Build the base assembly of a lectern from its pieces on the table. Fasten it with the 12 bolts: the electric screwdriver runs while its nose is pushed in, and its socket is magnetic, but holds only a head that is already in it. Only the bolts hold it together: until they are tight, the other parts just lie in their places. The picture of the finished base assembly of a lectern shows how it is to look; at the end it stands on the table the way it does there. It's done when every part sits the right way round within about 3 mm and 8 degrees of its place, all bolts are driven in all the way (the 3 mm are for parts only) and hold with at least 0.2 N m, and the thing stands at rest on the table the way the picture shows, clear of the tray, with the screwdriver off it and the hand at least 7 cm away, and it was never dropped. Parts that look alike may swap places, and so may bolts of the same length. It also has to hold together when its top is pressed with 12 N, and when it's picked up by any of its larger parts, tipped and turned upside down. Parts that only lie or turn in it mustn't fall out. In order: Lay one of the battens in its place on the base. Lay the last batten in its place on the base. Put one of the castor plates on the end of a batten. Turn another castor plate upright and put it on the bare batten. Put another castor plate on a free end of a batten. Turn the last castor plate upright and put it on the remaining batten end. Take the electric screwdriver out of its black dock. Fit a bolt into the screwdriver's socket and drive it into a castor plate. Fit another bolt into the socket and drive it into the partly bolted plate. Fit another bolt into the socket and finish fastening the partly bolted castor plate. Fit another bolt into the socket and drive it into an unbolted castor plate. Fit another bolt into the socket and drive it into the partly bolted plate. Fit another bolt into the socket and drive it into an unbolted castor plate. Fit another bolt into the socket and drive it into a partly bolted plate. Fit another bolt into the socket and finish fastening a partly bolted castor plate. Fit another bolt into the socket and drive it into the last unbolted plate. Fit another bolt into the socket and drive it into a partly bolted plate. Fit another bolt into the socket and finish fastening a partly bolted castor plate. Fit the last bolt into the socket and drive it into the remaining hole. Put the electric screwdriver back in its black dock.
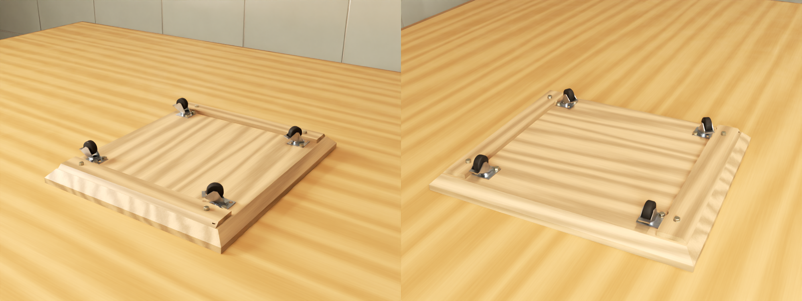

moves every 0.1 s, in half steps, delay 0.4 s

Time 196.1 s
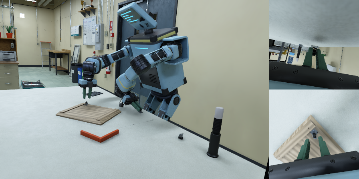C512 R425586574493600504578502562026e440528648 L518595556565546439569500573012e512521537

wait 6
L500502500
L500504500
L500508500
L500512500
L500514500
L500512500
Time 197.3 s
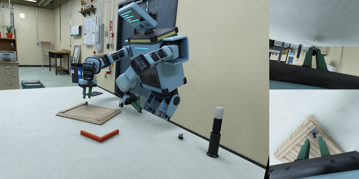C512 R425586574493600504578503562026e440528648 L517595556565546439569500573012e512521537

L500510498
hold
L500500500500500500515
hold
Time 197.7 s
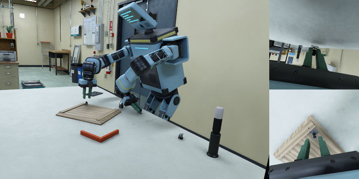C512 R425586574493600504578503562026e440528648 L517598556565546439568499573012e512523538

hold
hold
hold
L496496504
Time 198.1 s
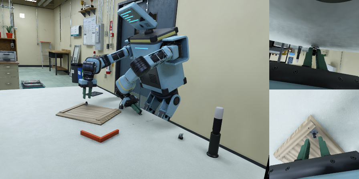C512 R425586574493600504578503562026e440528648 L517599555565546439569500573024e512523538

L492488506500500502500
L489482511504500506500e492478496
L487482513511500511506e491462490
L491484511521500521500
L494486504532500532500
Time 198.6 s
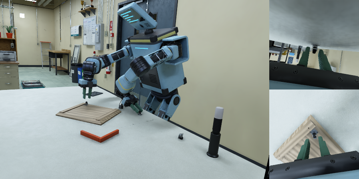C512 R425586574493600504578503562026e440528648 L517597556564547439569500573027e512523538

L502494498541500542500
L506500496547500549500
L506500498551500553500e631458414
L504498498551500551500
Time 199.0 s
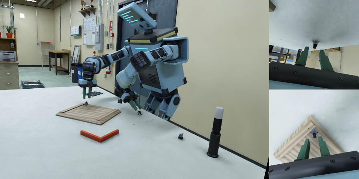C512 R425586574493600504578503562026e440528648 L514594558555565448569500573033e515514532

L502496498547500545500
L502496498538500540500
L500494498526500529500
L500496500517500517500
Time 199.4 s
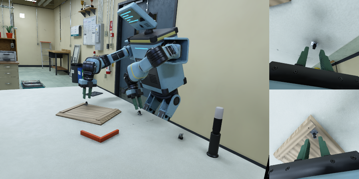C512 R425586574493600504578503562026e440528648 L516594558524594478569499572033e542505514

L500500500508500508500
hold
L500500500500500500500
hold
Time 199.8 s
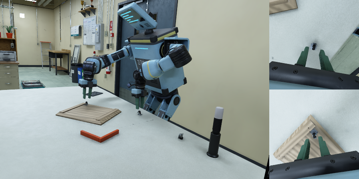C512 R426586574493600504578503562026e440528648 L516593557502600499569499572033e565504510

L500500500
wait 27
L500500500500500500494
L500504500
L500510500
L500516500
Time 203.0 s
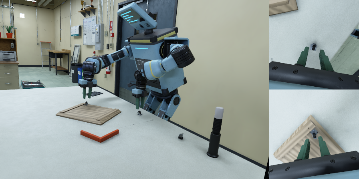C512 R425586574493600504578503562026e440528648 L516593557501600500569499572033e566504510

L500522500
L500522500
L500520500500502500500e490504501
L500518500
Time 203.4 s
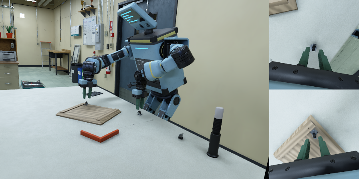C512 R425586574493600504578503562026e440528648 L516595557501600500569499572027e565505510

L500516500
L500512500
L498508498
hold
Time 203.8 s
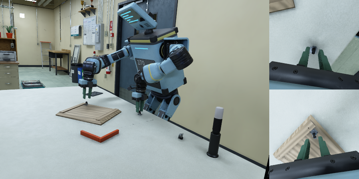C512 R425586574493600504578502562026e440528648 L516599557501600500570499572027e563507510

hold
L500500500500500500473
hold
hold
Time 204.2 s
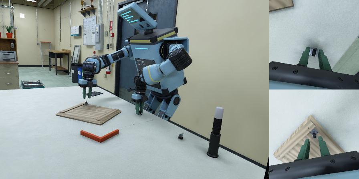C512 R425586574493600504578503562026e440528648 L516601557501600500570499572027e563508510

hold
hold
hold
hold
